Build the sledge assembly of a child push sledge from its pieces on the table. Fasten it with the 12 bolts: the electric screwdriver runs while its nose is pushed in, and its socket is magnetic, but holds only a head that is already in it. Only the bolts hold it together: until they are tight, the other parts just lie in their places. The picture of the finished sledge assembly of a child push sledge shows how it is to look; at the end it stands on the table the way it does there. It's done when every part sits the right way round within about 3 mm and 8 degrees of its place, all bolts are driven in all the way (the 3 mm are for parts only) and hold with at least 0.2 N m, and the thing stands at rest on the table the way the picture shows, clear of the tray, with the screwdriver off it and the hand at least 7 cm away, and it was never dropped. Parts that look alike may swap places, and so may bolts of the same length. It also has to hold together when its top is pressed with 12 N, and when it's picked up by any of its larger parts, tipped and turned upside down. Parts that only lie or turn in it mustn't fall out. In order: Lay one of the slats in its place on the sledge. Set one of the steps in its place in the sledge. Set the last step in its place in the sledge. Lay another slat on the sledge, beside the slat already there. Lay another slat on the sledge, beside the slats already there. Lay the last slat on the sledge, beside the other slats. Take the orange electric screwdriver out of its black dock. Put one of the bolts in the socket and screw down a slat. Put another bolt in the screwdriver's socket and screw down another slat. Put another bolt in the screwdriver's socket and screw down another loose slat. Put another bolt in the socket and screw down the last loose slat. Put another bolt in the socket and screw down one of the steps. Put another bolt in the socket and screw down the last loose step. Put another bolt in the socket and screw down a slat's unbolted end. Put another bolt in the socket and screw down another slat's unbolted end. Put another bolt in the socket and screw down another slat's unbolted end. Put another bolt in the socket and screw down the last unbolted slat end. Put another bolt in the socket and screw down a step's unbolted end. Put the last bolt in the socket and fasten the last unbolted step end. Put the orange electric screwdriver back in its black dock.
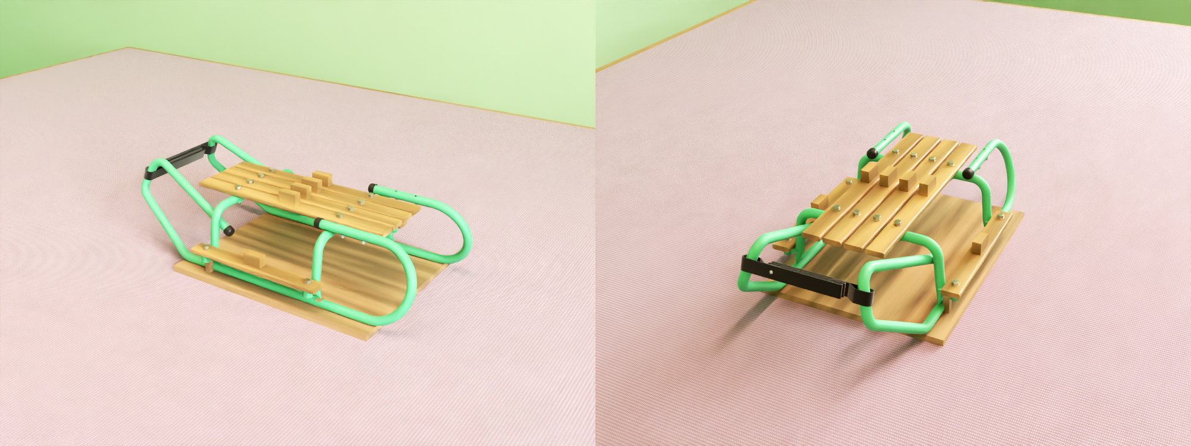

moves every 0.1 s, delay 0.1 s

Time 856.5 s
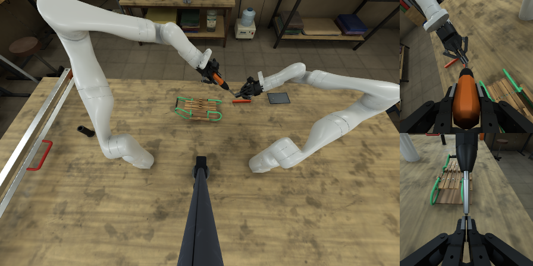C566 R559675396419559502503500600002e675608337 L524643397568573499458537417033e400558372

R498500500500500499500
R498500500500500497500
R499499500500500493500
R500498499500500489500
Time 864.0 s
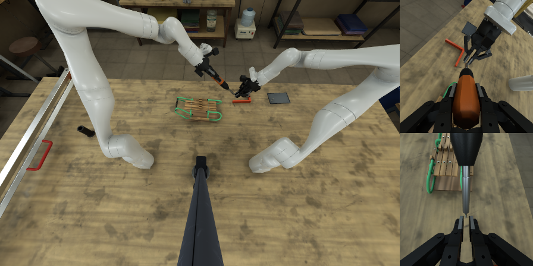C566 R561675396445583501503500600010e656576343 L525640397567574494535461415033e410549363

R504506496500499501496 L492489497499505508500
R497506493500497502500 L492489494500508513500
R490504491500497502500 L492489492501510516500
R482501487500496502500 L492489492502512517500
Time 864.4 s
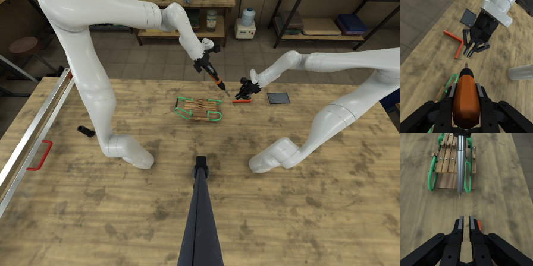C566 R560677393443582500500501600002e658579344 L521636395552584487532466412033e418546360

R475498483500495503500 L493489493504513518500
R470496480500494504500 L494490493505514519500
R465496476500493504500 L494488492508516520500e544499491
R459496472500491505500 L492488492510519521500
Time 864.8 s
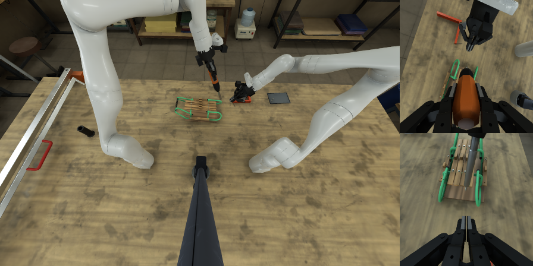C566 R545676383439579494490500600002e655580348 L517632391520597487518483403033e434546358

R455496469499491506500 L493490493511518519500
R455495470499491506500 L494496495510516516500
R459497474499492505500 L496504497508512512500
R465500479499493504500 L498508498505507507500
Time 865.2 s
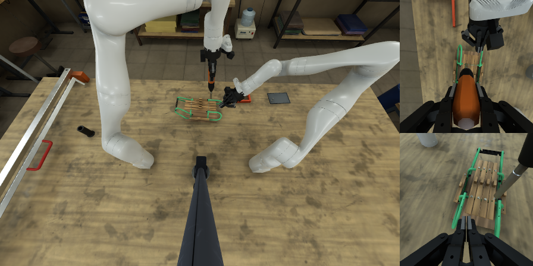C566 R527674372435574484477501597002e648582358 L515631389498600498499498400033e446546354

R475505484499495503500 L499510498502503503500
R484509491500497503500 L499507500501501501500
R492511496 L499503500
R498511498
